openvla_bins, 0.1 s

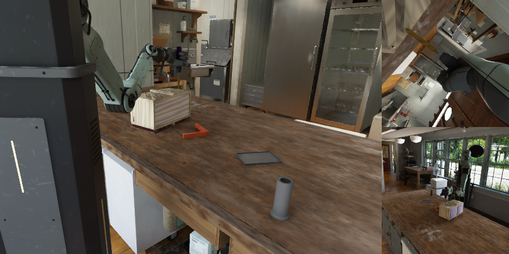R 11 -353 1362, 99 4 14, -12 -26 96, 0, tips 44 76 123, 27 50 77, 7 48 77, -14 45 71. Base. Camera 425, 2 -95 -32

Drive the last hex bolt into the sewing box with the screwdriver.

128 126 128 128 128 128 0 128 128 128 128 128 128 128 128 128 128 128 128 128 128 128
